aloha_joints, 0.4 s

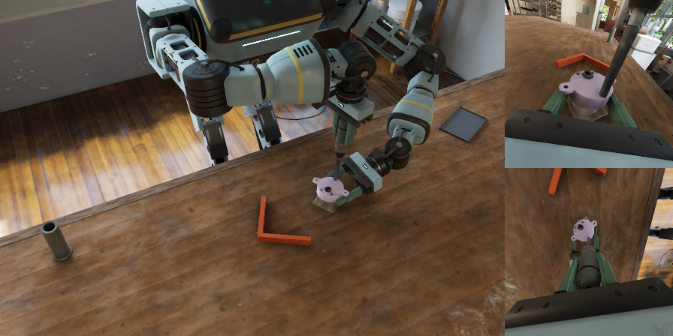R joints 130 8 -87 87 101 -93 -21, 484 35 979, -1 4 -100, -98 -17 0, 31. L joints 90 40 -89 91 -25 34 -100, 499 22 797, 0 -96 -26, -100 0 -1, 68. Torso joints 365. Base. Camera 1139 -537 1727, -62 31 -72, 44 90 1
[1.567, 0.696, -1.556, 1.583, -0.443, 0.595, -1.740, 0.62, 2.277, 0.136, -1.524, 1.510, 1.757, -1.614, -0.359, 0.28, 0.365, 0.000, 0.000, 0.000]

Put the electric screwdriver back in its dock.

[1.569, 0.697, -1.556, 1.587, -0.443, 0.595, -1.738, 0.56, 2.289, 0.136, -1.510, 1.503, 1.773, -1.633, -0.362, 0.00, 0.365, 0.000, 0.000, 0.000]
